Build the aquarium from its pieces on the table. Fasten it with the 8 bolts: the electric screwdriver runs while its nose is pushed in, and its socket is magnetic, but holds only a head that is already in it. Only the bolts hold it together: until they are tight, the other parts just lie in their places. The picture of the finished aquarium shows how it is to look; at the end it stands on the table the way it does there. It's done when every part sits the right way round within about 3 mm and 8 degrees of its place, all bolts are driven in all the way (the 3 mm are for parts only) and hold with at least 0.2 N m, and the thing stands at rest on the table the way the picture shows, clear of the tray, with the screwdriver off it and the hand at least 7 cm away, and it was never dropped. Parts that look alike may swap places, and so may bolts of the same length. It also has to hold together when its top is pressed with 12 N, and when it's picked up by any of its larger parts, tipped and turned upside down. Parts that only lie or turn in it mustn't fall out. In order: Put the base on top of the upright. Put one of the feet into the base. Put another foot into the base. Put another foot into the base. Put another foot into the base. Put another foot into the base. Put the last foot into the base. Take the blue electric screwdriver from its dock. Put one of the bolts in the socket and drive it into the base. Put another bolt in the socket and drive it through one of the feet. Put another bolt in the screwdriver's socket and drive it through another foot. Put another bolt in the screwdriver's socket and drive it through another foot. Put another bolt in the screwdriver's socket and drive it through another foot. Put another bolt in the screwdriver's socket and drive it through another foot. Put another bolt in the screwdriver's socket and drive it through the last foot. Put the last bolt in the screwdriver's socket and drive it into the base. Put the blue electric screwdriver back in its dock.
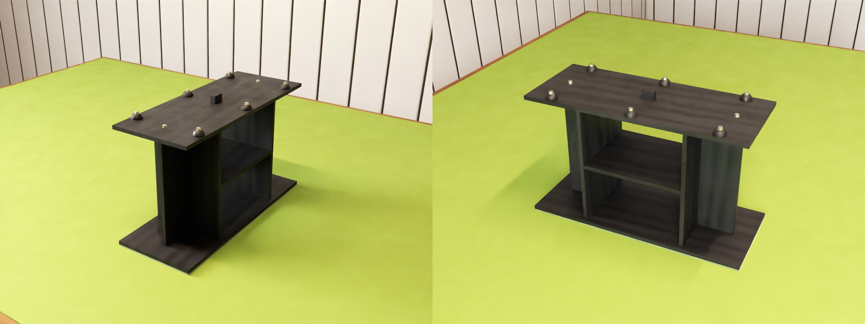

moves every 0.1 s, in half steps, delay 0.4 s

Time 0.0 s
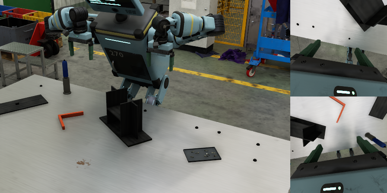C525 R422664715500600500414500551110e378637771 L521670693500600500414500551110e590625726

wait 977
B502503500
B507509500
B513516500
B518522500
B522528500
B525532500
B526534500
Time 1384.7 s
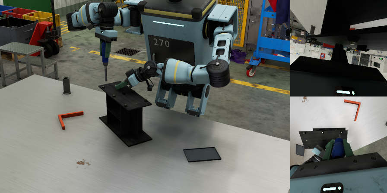C525 R456652687490599491432500573029e414626747 L467692685419555522473499404002e581655640

R507514495
R502510498500498500500e499490504
R500506500
R498502500
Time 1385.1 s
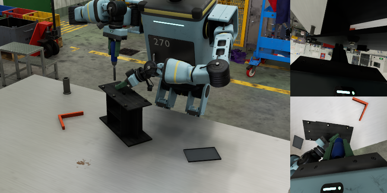C525 R466651684491599490422499563029e417616741 L467692685419555522473499404002e581655640

R498504498
hold
hold
hold
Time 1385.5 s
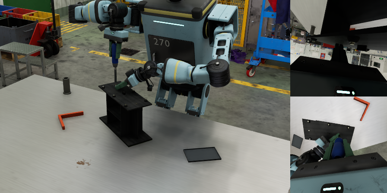C525 R466653684491599490421499562029e417615742 L467692685419555522473499404002e581655640

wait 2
Re499512496
Re500534490
Re503550485
Re507552482
Re509554482
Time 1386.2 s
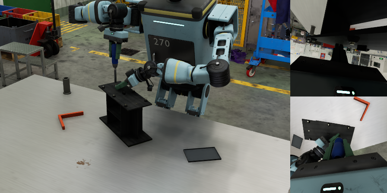C525 R466653684491599490421499562029e417616742 L467692685419555522473499404002e581655640

Re511552482
Re510534488
hold
hold
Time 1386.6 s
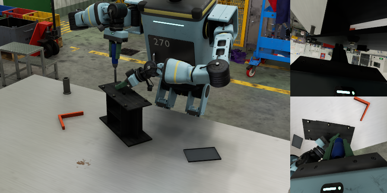C525 R466653684491599490421500562029e418628738 L467692685419555522473500404002e581655640

hold
hold
hold
hold
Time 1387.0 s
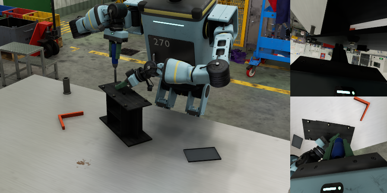C525 R466653684491599490421500562029e419632736 L467692685419555522473500404002e581655640

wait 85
R500500500500496500500
R500504500500482500500
R500506500500472500500
R500508498502468500500 L500510498
R500508498502466500500
